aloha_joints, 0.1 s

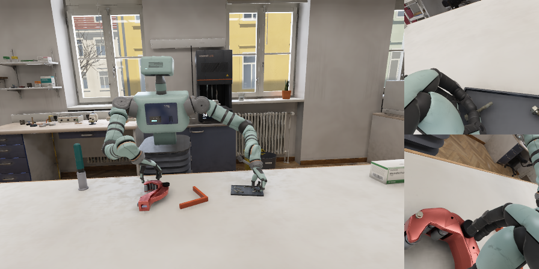R joints 55 12 -21 74 115 -131 -27, 486 -25 83, 0 -1 -100, -50 87 0, 56, tips 13 5 104, 18 73 105, 3 74 105. L joints 11 63 -16 91 56 -43 74, 514 459 3, 23 -35 -91, -84 -55 0, 0, tips 15 -34 90, 16 -46 91, 6 -37 53. Torso joints 221. Base. Camera 1520 168 515, -97 5 -22, 6 100 -3
[0.194, 1.104, -0.271, 1.584, 0.973, -0.756, 1.293, 0.00, 0.015, -0.034, 0.090, 0.016, -0.046, 0.091, 0.006, -0.037, 0.053, 0.954, 0.211, -0.365, 1.293, 2.007, -2.279, -0.473, 0.69, 0.013, 0.005, 0.104, 0.018, 0.073, 0.105, 0.003, 0.074, 0.105, 0.221, 0.000, 0.000, 0.000]

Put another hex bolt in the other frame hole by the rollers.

[0.184, 1.122, -0.258, 1.613, 0.984, -0.774, 1.311, 0.00, 0.015, -0.036, 0.088, 0.016, -0.043, 0.090, 0.006, -0.037, 0.054, 0.953, 0.212, -0.365, 1.295, 2.007, -2.279, -0.473, 0.69, 0.013, 0.006, 0.104, 0.018, 0.073, 0.105, 0.003, 0.074, 0.105, 0.221, 0.000, 0.000, 0.000]
